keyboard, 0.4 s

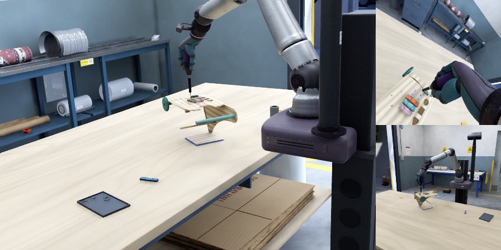R -20 321 1927, 1 100 2, -58 -1 81, 26, tips 15 25 124, 21 66 125, 4 66 125, -12 61 122, -28 62 109. Base. Camera 622, -2 28 96, 100 6 0

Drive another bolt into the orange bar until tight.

> d20 r3 s26 x15 thumb 0 -1 0
